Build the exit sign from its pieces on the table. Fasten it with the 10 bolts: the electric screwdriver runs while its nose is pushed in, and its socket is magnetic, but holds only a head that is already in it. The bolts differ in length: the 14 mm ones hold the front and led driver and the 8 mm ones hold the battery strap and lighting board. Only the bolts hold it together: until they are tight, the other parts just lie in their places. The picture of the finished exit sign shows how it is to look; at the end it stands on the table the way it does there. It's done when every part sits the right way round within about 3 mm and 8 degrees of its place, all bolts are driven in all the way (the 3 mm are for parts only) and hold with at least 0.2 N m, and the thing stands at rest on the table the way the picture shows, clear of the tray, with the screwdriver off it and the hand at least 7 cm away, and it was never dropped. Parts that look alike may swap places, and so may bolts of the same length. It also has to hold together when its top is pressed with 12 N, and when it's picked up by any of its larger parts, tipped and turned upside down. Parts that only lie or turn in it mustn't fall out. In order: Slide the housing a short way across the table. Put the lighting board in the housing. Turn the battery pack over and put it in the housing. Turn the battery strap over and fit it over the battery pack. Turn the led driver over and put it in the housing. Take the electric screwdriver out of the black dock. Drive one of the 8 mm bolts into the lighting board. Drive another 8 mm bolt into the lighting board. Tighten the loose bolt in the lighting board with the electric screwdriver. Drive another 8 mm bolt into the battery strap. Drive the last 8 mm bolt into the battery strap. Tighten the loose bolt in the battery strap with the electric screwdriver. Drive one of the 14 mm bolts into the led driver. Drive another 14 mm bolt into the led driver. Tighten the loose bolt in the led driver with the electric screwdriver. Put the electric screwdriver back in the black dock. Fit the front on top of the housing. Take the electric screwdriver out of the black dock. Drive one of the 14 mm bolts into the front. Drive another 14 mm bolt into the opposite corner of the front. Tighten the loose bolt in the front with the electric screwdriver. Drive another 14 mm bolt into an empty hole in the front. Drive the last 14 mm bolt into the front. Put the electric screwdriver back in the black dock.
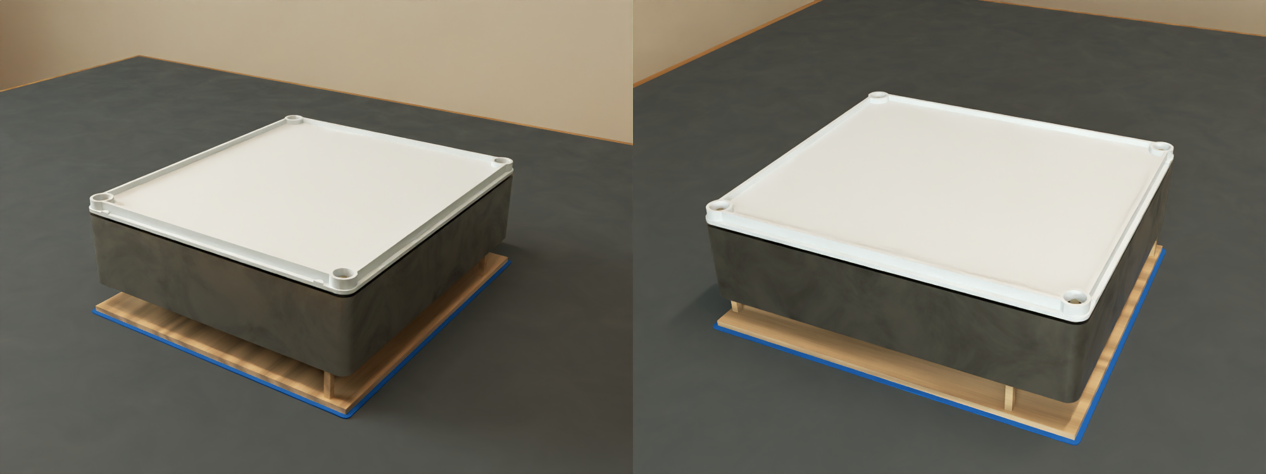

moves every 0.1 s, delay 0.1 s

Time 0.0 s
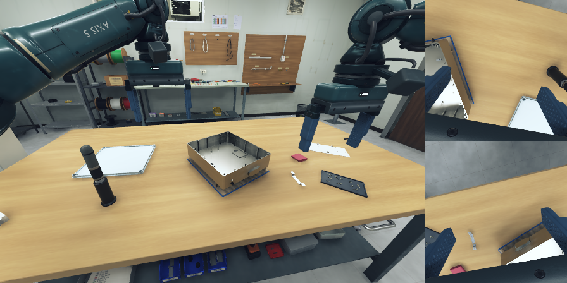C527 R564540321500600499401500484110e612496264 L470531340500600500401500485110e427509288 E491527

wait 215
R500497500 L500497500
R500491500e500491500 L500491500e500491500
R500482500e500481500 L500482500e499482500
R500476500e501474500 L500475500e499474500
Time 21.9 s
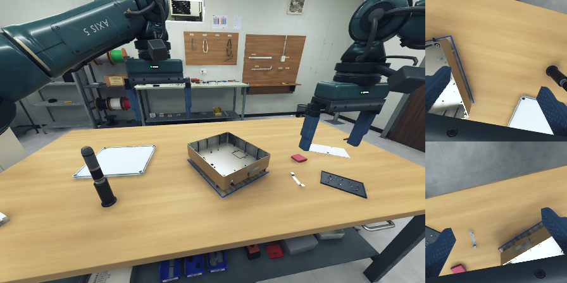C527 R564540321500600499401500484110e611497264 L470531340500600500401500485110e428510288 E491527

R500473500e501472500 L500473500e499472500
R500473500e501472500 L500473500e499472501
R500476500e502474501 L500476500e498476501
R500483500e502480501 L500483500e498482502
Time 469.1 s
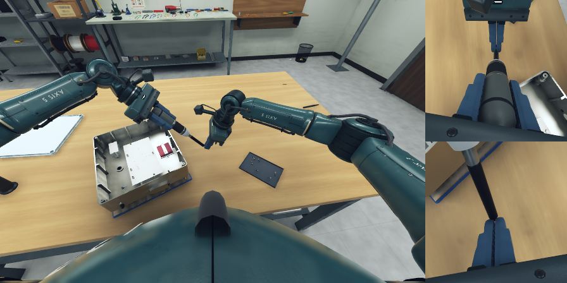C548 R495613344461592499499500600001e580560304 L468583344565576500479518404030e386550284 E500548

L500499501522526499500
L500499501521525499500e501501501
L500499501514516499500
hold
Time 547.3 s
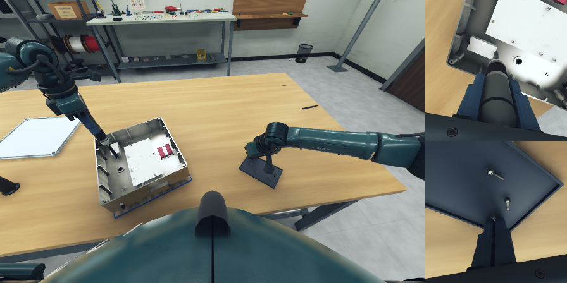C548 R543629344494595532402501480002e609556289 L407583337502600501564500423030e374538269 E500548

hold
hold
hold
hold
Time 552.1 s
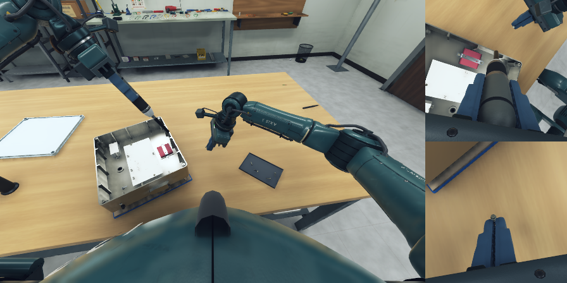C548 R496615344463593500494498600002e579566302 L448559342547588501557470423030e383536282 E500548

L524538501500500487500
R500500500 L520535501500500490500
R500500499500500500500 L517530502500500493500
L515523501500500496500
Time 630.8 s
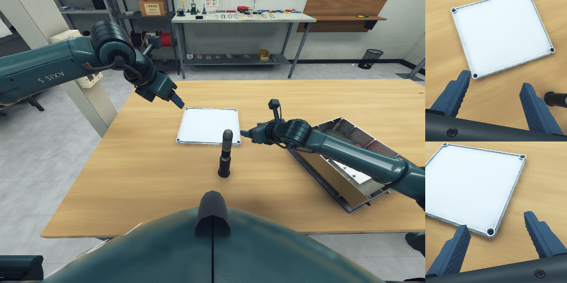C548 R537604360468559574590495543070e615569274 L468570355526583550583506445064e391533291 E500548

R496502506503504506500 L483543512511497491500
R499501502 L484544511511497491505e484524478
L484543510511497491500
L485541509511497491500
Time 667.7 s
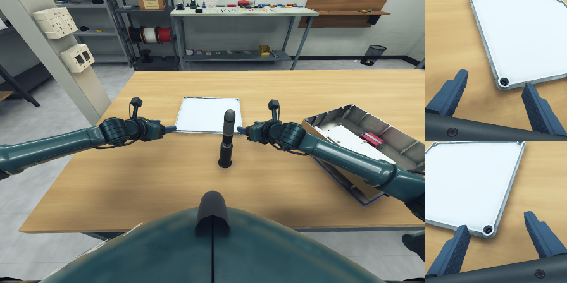C548 R535602364468555577593501538070e612573276 L454602365538556574589500454070e380556274 E500548

R498480531494509501490 L505481522495494500490e512489521
R498478539492512501500 L505481530494491499500
R497478544490514501492 L505481537493489499493
R498478544490515501500 L506483540492488499500
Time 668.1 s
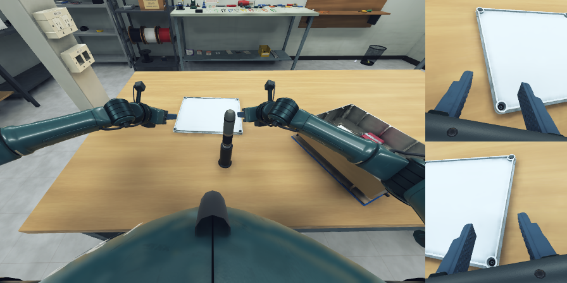C548 R535594376477561576597505525055e604570287 L456595374532560573593497463059e385552282 E500548

R500479542491515501494 L507483541492488500494e533488533
R500481537493513501500 L507484539493488500500
R499486530494511501500 L507484536494488500495
R500490521496508500500 L505487531494490500500
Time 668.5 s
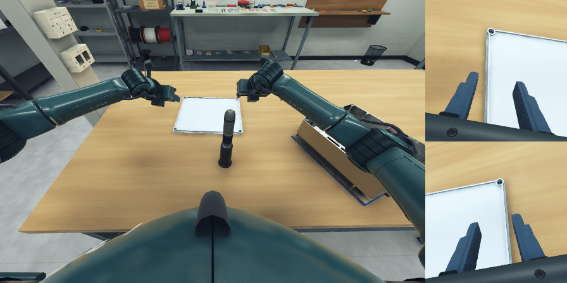C548 R534585394491571570600509504040e587562301 L459587391520568570598493480045e399548296 E500548

R499494514498505500500 L503489525495492500500
R500497507499503500500 L502493518497494500500
L502496511499496500500
L500498505
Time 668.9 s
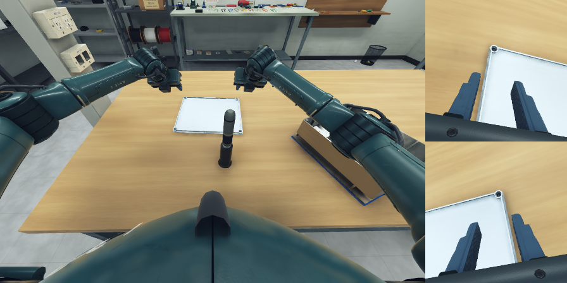C548 R533582400496574567599509496040e579558305 L461583402512574567599491492040e411545304 E500548

L499499502500499500500
hold
L501500500
hold
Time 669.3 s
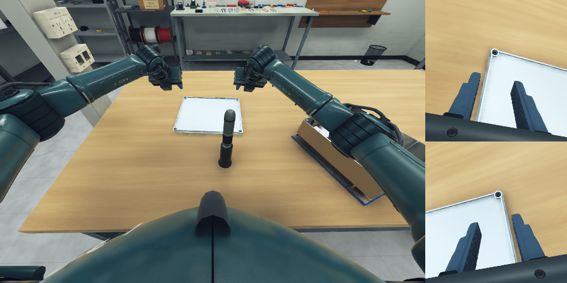C548 R533582400497574567599509495040e579558305 L461583403510574566599491494040e413544305 E500548

hold
L500500500
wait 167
R500501500500500500497 L500501500500500500497
R499507500 L500506499500500500507
R499516499500500500490 L500514498500500500490
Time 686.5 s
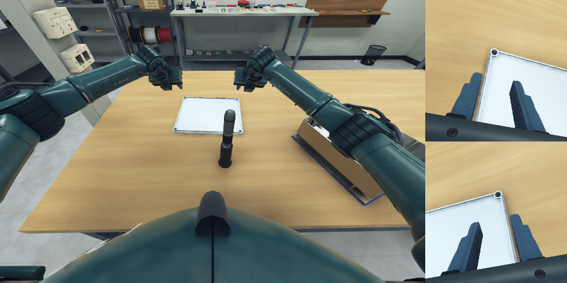C548 R533582400497574567599509495037e579558305 L461583403510574567599491494037e413544305 E500548

R499527496 L500526496
R501536494501500500488 L499535494500500500483
R500540493 L499540493
R499539493500500500495 L500539493500500500496
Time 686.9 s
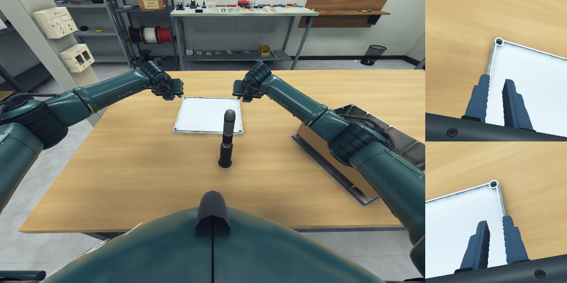C548 R533595398497573568599509495016e580563303 L461594401510574567599491494017e412549304 E500548

R499531495500500499500 L500530495
R500521497 L500520497
R500510498 L501509499
R500503499
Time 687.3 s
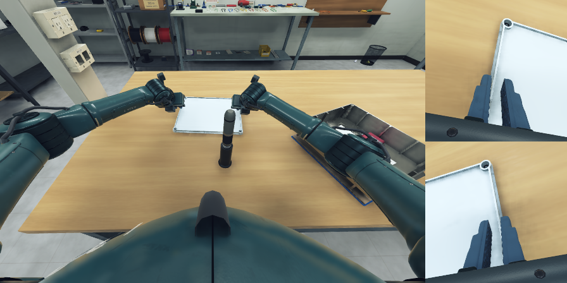C548 R533606397497573568600508495013e580569301 L461606400510574567599491494014e412555302 E500548

L500500500
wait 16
R500501500 L500501501
R500502500 L500502501
R500504500 L501504501
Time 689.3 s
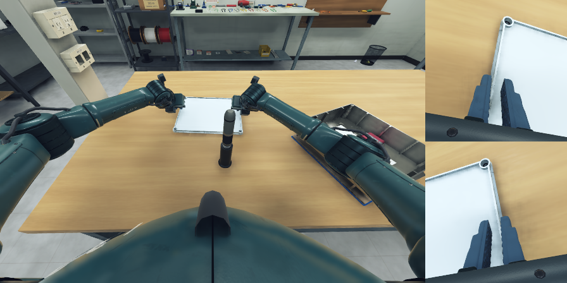C548 R533606396497573568600508495013e581569300 L461606400510574567599491494014e412555302 E500548

R499506500 L501506501
R499507500 L501507502
R500507500 L500508502e503500501
R501506500 L500507501
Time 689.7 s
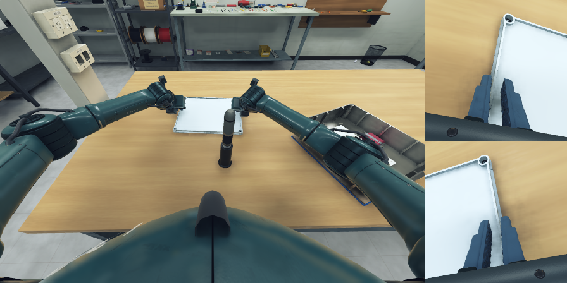C548 R533609396497573568600508495013e580570300 L461608400510574566599491494014e414556302 E500548

R500505501 L500505501
R500503501 L500503501
hold
hold
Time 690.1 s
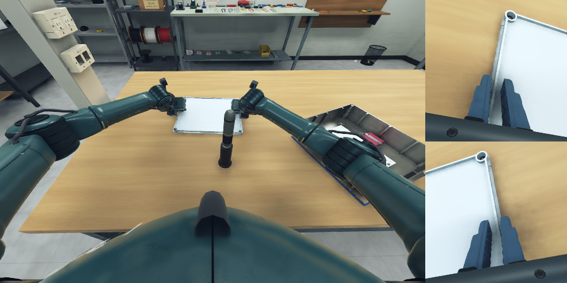C548 R533611397497573568600508495013e580571300 L461611401510574567599491494014e415557303 E500548

R500500500500500500486 L500500500500500500486
hold
hold
R499501500
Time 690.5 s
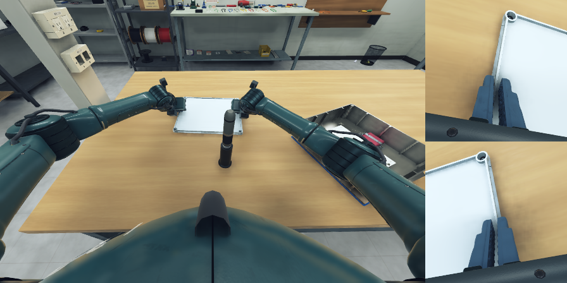C548 R533611397497573568600508495003e580571300 L461611401510574567599491494005e415557303 E500548

hold
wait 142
L501500500
R499498500 L501498500
R499495500 L501495500
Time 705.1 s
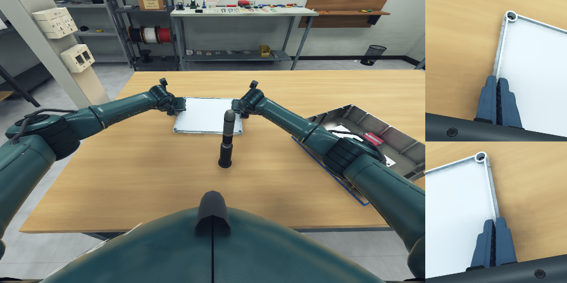C548 R533611397498573568600507495003e580571300 L461611401510574567600492494003e415557303 E500548

R499488500 L500488500
R499481499 L500481500
R499475498 L501475498
R499472497 L501471495
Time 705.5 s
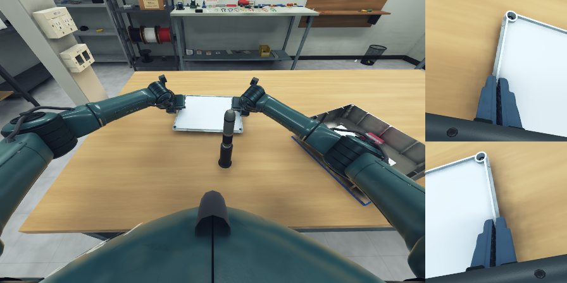C548 R533607396498574568600507495003e580569300 L461607401510574566600492494003e414555303 E500548

R498466496 L501466493500499499500
R498462493500499501500 L502463491
R498458491 L501460489
R498456490501498502500 L501459488501499499500
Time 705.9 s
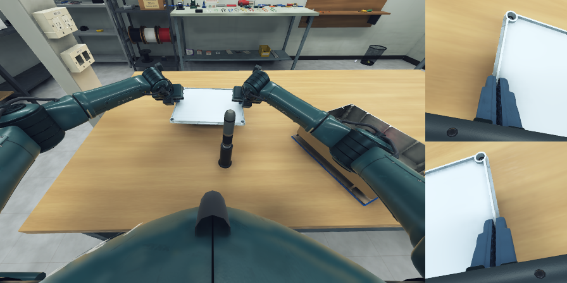C548 R533594394498574567600507495003e583565302 L461594398509574566600492495003e410549302 E500548

R499455490 L501457486
R500456490 L502456485500499499500
R499457490500499501500 L501456485e491478497
R498457490e504479505 L501458485
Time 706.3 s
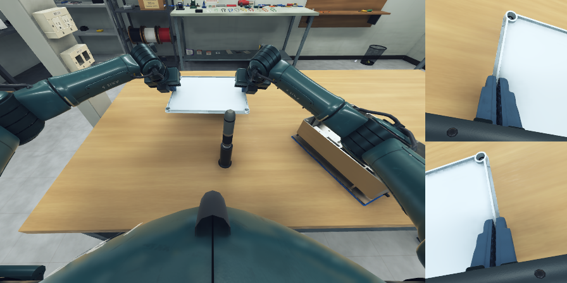C548 R533576390496573568600508497003e586558303 L461577393508574567600493497003e405542301 E500548

R498457490500499501500 L502457486500499499500
R498456489 L503456487
R499460488500499501500 L504458488
R499462488 L504461489500500498500
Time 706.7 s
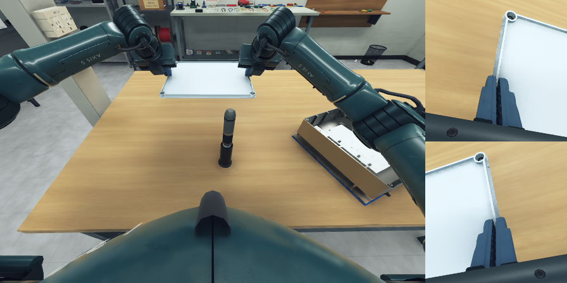C548 R533558386496574567600507498003e587549305 L461559387506574567600493498003e403532300 E500548

R499466489501498502500 L504465489
R498472491 L503471490501499498500
R497480494 L502480493
R497486496500499501500 L503487496
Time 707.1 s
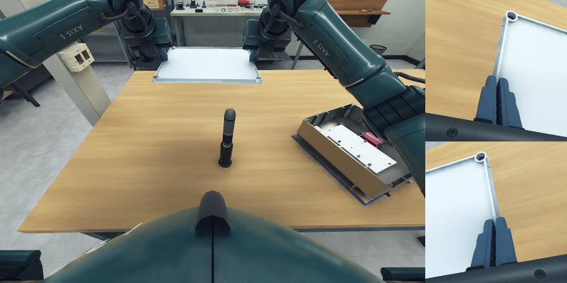C548 R534545382495573568600508500003e588543305 L461545383506574567600492499003e403526299 E500548

R497492498 L503494498
L503497499
hold
hold
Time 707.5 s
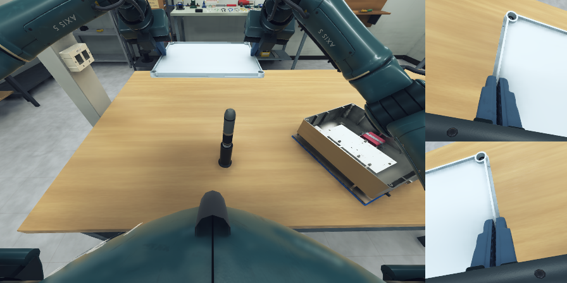C548 R534542381495574568600507500003e587541306 L461541381506574567600492500003e403525299 E500548

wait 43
R498498498 L502497498499500499500
R498497495498500501500 L502496495498501499500
R499494491496500501500 L502494491496501498500
R500492487494499502500 L502492487494500498500
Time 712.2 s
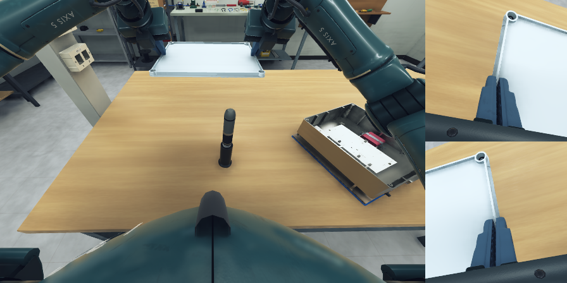C548 R534541379495575566600507500003e587540306 L461541380506575565600493499003e403524299 E500548

R501490481492499502500 L503489481492500499500
R502488477490500501500 L504486476490500499500
R502485474488500501500e502479499 L504485474488500499500
R501484472487500501500e505471497 L504485473487500499500e506487501
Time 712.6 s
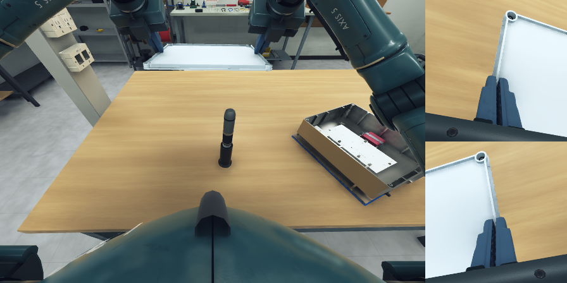C548 R534537372494583556600508499002e587537306 L462536372506583555600492501003e404521299 E500548

R501483471487500501500e505469496 L504486473487500499500
R501485472486500501500e502475496 L503489472486500499500
R501483472486500501500e501475496 L503485471486500499500
R501484470486500501500e502477495 L505485469486500499500e505482496
